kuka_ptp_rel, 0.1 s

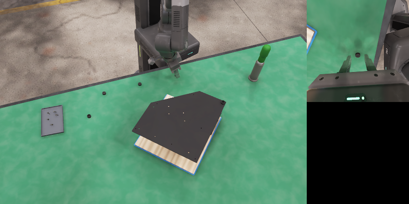R joints 30 30 122 28 37 -131, 280 -120 30, 6 29 -96, -98 22 0, 40. Torso joints 380. Camera 996 -699 1057, -49 31 -81, 53 85 0

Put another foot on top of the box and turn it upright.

PTP_REL {A1 0.06, A2 0.71, A3 -0.05, A4 0.44, A5 -0.57, A6 -0.60}
GRIP(32.4)
